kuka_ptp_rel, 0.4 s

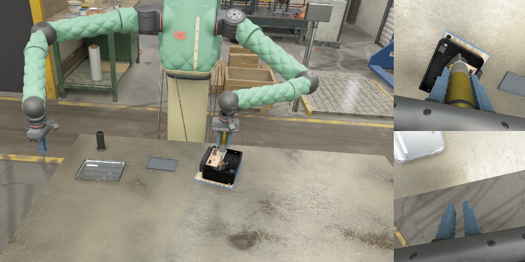R joints 84 61 -104 81 -90 71 -70, 826 -576 171, 0 0 -100, 100 0 0, 14. L joints 62 47 -71 107 71 -93 57, 738 208 214, -1 -1 -100, 0 -100 1, 34. Torso joints 800. Base. Camera 2036 102 1041, -86 -1 -51, -4 100 5

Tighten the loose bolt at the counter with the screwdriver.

L: PTP_REL {A1 0.40, A2 0.10, A3 0.34, A4 0.32, A5 0.46, A6 -0.58, A7 0.14}
L: GRIP(1.1)
